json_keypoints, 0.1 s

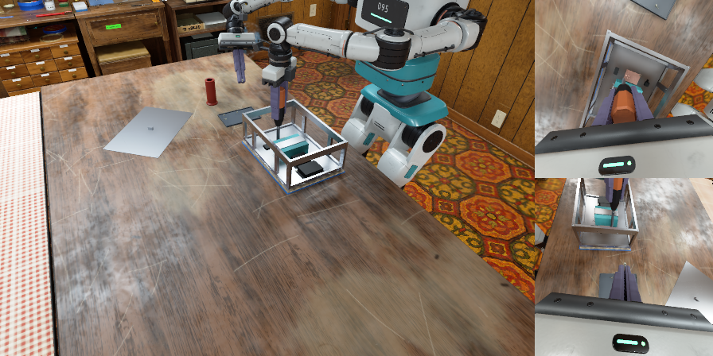R 547 -235 920, 19 65 -74, 98 -17 11, 2. L 534 30 916, 0 0 -100, -85 -53 0, 34. Base. Camera 1041 936 1522, -35 -68 -65, -89 46 0
{"right": {"points": [523.9, -312.8, 1009.0, 536.3, -233.5, 919.1, 557.6, -237.2, 921.5]}, "left": {"points": [534.1, 29.9, 1035.6, 511.0, 15.5, 915.7, 556.7, 43.9, 915.5]}, "base": [0.0, 0.0, 0.000]}

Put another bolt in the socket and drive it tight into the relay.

{"right": {"points": [524.6, -312.6, 1008.8, 537.5, -233.6, 918.8, 557.6, -237.1, 921.0]}, "left": {"points": [533.8, 30.4, 1032.5, 514.8, 18.5, 912.6, 552.1, 41.6, 912.4]}, "base": [-0.1, 0.0, 0.000]}
